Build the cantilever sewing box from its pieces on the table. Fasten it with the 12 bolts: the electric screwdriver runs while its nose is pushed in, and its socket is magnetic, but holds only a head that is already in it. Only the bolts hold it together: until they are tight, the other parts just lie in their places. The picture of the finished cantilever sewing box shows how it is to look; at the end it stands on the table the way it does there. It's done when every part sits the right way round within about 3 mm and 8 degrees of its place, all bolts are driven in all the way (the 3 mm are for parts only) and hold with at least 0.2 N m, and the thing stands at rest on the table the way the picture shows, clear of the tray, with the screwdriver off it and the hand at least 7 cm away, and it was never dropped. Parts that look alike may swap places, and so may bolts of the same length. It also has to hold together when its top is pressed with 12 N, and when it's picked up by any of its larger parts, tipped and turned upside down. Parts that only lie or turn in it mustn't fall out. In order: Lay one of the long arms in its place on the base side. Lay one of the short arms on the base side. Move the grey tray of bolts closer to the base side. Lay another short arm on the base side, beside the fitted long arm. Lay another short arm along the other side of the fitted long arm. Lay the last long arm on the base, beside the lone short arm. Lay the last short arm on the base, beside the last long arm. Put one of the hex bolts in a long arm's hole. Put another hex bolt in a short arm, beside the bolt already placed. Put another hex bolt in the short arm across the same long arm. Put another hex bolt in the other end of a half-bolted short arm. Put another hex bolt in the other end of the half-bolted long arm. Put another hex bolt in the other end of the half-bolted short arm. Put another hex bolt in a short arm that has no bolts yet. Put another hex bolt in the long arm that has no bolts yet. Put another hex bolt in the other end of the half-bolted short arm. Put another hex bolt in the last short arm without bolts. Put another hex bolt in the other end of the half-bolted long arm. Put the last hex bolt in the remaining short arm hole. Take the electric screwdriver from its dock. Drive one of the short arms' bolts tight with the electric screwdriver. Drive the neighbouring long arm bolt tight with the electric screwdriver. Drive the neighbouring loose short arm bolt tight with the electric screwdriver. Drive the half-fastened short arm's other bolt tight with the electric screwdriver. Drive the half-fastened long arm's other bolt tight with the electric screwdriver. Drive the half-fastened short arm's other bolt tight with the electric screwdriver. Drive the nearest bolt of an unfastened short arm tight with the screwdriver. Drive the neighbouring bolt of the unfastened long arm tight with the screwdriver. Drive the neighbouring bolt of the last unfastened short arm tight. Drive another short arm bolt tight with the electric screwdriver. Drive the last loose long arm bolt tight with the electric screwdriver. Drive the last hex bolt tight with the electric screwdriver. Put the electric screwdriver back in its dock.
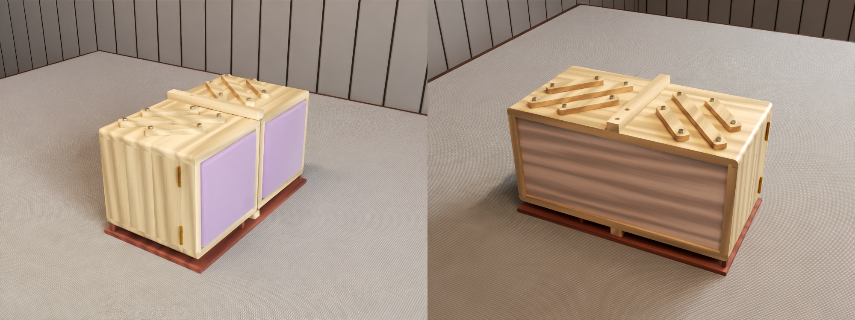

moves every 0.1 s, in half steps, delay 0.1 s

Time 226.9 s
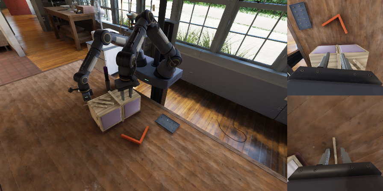C541 R405682421501600501457500590036e435573474 L486626382498600500414498449036e506540453

R501504502 L602476461499560498500
R501502502 L603476463500560500500e562476464
R501500502 L601478467500560500500
L600480465499560498500
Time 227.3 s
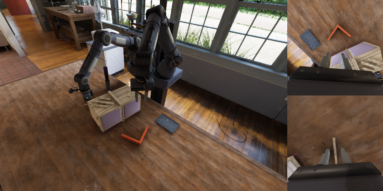C541 R405683421500600501457500590036e435573474 L506621374498600500401498489036e520534446

L596480466499560498500
L594480468499560498500
L591482470500558500500
L587484472500554500500
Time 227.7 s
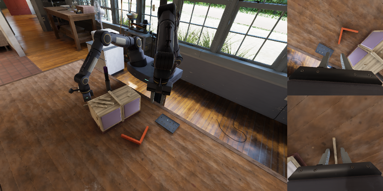C541 R405683421500600501457500590036e435574474 L529617366499600500407499537036e537530438

L574486475500546500500
L551490485499532498500
L529492493499518498500e505504490
L511496498
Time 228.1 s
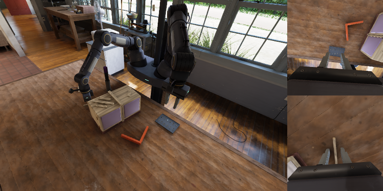C541 R405683421500600501457500590036e435574474 L542615361499600500420499561036e544529435

hold
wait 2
R500498503500500500464
hold
R500496503
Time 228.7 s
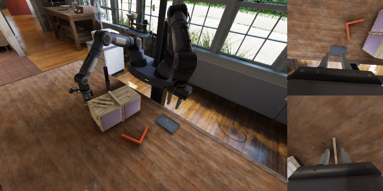C541 R405683421500600501456500590036e435574474 L543615360499600500422499563036e543530435

hold
hold
hold
hold
